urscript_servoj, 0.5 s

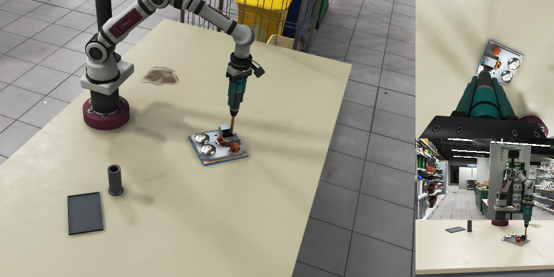R joints -10 38 77 -22 76 -161, 467 82 932, 0 0 -100, -50 -86 0, 33. Camera 786 -1160 1820, -24 73 -64, 93 36 7
servoj([-0.1768, 0.6630, 1.3512, -0.3797, 1.3299, -2.8105])
rq_move(150)

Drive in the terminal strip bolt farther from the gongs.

servoj([-0.1769, 0.6627, 1.3518, -0.3797, 1.3292, -2.9147])
rq_move(156)
